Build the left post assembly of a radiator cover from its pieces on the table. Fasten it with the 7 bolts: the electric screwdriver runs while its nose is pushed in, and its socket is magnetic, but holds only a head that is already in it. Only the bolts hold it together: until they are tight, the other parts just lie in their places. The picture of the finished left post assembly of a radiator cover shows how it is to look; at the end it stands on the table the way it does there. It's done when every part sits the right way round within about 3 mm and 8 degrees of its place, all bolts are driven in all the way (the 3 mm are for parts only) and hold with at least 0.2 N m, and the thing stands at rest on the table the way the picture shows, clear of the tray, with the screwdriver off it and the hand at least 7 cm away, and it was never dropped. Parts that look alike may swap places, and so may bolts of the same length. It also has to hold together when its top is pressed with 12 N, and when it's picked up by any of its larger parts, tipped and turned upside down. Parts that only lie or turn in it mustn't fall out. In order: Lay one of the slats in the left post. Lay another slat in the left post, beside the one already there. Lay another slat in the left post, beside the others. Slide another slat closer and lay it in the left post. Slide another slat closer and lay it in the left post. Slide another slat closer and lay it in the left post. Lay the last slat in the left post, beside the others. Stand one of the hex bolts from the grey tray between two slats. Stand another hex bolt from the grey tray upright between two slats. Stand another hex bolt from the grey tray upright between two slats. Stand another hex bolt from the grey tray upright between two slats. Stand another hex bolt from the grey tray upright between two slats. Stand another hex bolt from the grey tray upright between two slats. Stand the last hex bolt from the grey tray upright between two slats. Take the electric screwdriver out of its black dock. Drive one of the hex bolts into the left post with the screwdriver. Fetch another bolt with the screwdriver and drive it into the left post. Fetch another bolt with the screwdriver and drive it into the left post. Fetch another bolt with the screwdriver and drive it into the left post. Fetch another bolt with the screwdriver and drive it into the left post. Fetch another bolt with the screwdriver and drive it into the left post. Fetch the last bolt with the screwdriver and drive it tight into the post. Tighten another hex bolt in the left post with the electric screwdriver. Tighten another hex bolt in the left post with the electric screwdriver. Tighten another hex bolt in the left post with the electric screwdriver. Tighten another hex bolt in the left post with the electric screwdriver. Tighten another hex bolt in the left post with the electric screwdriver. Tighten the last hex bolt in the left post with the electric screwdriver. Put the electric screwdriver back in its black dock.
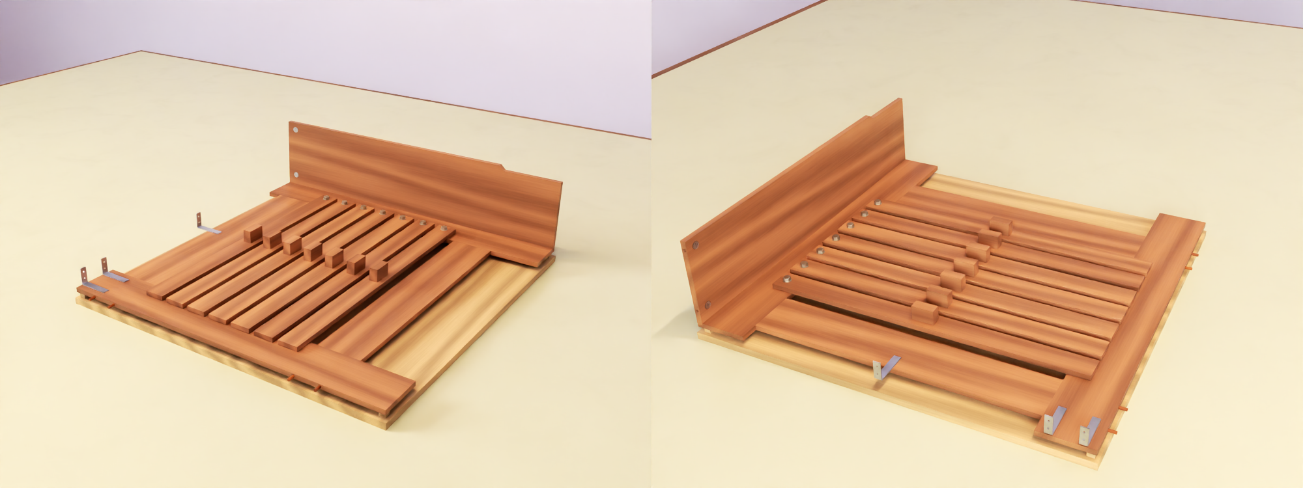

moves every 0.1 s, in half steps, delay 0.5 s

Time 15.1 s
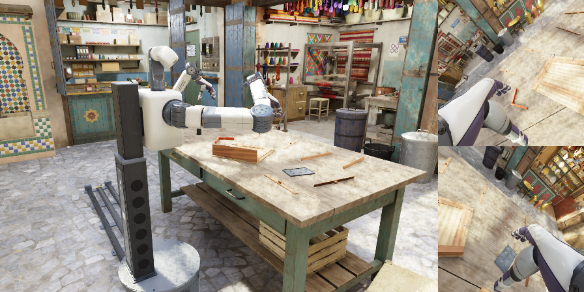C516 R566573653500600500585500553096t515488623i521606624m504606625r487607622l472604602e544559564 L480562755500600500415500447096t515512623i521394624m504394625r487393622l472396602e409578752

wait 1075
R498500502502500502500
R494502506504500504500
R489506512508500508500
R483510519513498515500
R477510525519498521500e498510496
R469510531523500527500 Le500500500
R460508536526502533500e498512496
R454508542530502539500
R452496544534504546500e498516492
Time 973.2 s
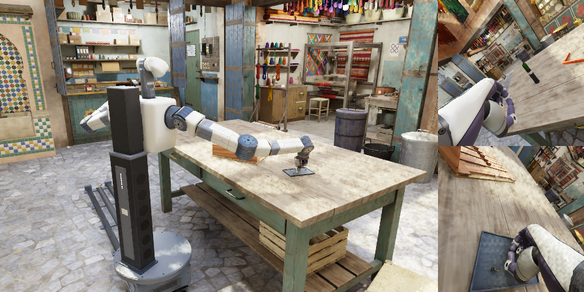C516 R608650641501600503514497599000t518540606i519553607m506543574r490540566l479539559e531599590 L372587801529591531437542435000t518460606i520449608m507456564r490458557l479459552e293598722

R500482500r500501498
R500476500l500501499e502484492
R500472500
R500468500t500501500m500500499
R500470500
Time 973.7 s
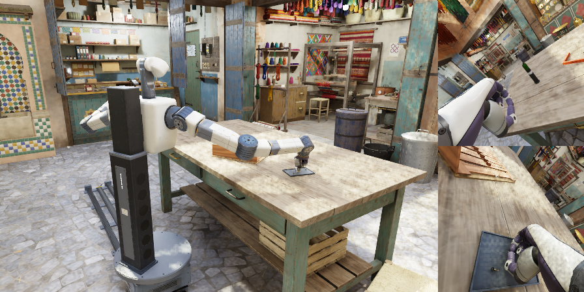C516 R608650641501600503514497599000t517539605i519553607m506543572r490540564l479539558e531599590 L372587801529591531437542435000t518460606i520449608m507456564r490458557l479459552e294598722

R500472500
R500480498
R500488498
hold
hold
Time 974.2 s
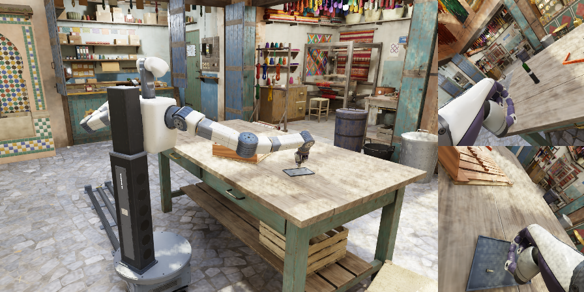C516 R608643641501600503514497599000t517539606i519553607m506543570r490541563l478540557e532595588 L372587801529591531437542435000t518460606i520449608m507456564r490458557l479459552e294598722

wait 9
R500496500
R500480500
R500460500
R500436500
R500424500
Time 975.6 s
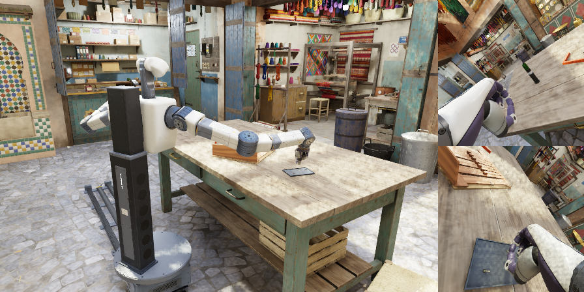C516 R608639641501600503514497599000t517539606i519553607m506543570r490541563l478540557e532593587 L372587801529591531437542435000t518460606i520449608m507456564r490458557l479459552e294598722

R500424500
R498436500
R500452500
R500468500
R500484500
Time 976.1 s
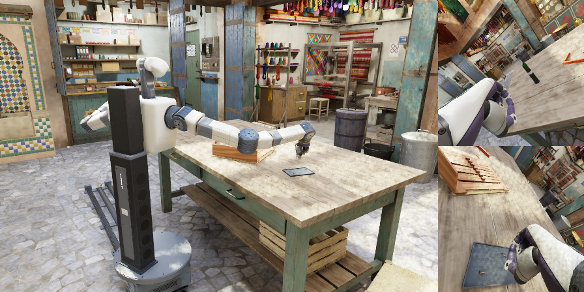C516 R608630641501600503514497599000t517539606i519553607m506543570r490541563l478540557e532590586 L372587801529591531437542435000t518460606i520449608m507456564r490458557l479459552e294598722

hold
hold
hold
hold
hold
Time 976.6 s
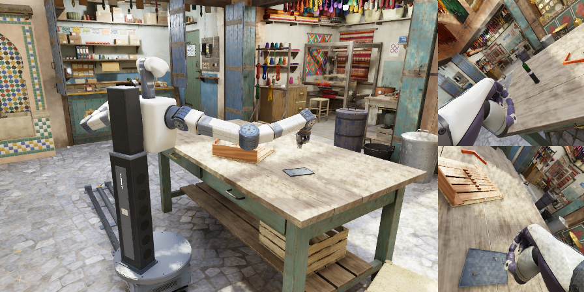C516 R608617641501600503514497599000t517539606i519553607m506543570r490541563l478540557e534585587 L372587801529591531437542435000t518460606i520449608m507456564r490458557l479459552e294598722

B501501499
B503507497
B507515494
B511524490
B514533487
B517540484
B520547481
B522553479
B522559477
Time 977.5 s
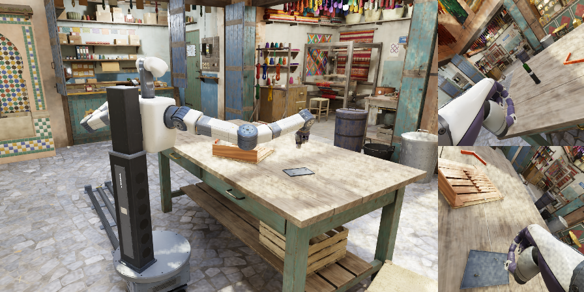C516 R606617642501600503516497599000t517539606i519553607m506543570r490541563l478540557e532585588 L372586804529591531436542436000t518460606i520449608m507456564r490458557l479459552e293598726

B522562475
Ri500499499 B523564474
B522565475
B520566475
B518565475
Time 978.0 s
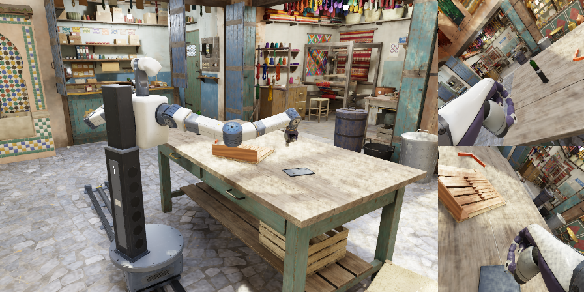C516 R592617650501600503522497597000t517540606i519553607m506543570r490541563l478540557e515585601 L369587829531591528432542440000t518460606i520449608m507456564r490458557l479459552e286598753

B516562476
B514558477
B512553479
B510547482
B507540485
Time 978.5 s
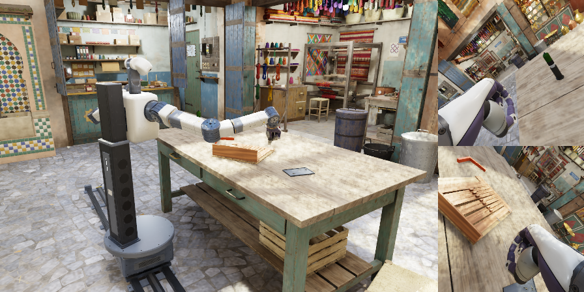C516 R570617662501600503532497595000t517540606i519553607m506543570r490541563l478540557e490585620 L366587861534591525426542447000t518460606i520449608m507456564r490458557l479459552e275598794

B505531488
B504523491
B502513495
hold
hold
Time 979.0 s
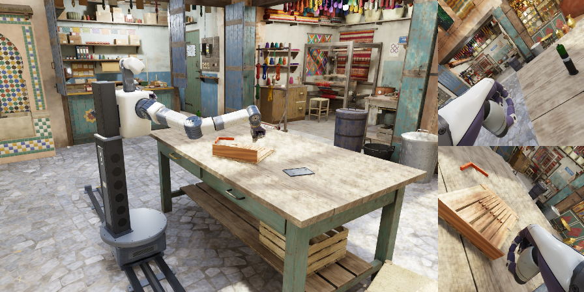C516 R551616672502600502539497592000t517540606i519553607m506543570r490541563l478540557e467585637 L363587886536591522423542453000t518460606i520449608m507456564r490458557l479459552e268598828

hold
hold
hold
hold
hold
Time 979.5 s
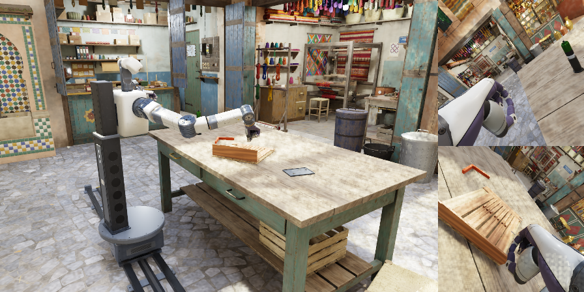C516 R545616675502600502541497591000t517540606i519553607m506543570r490541563l478540557e459585643 L362587893536591521422542455000t518460606i520449608m507456564r490458557l479459552e265598839

hold
hold
hold
hold
hold
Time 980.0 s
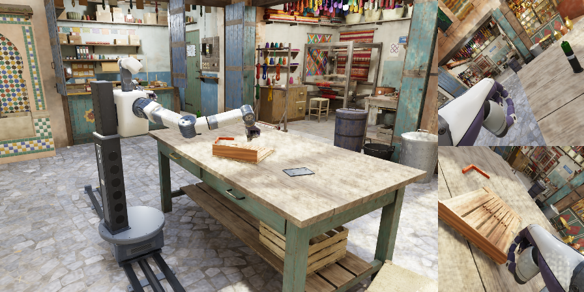C516 R545616674502600502541497591000t517540606i519553607m506543570r490541563l478540557e459585642 L362587893536591522422542455000t518460606i520449608m507456564r490458557l479459552e265598839

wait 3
R500500504500502500500
R501500512500508500500
R505500522500518500500
R508500534498528500500
R510500545498534500500
R510500551500536500500
R511502553500538500500
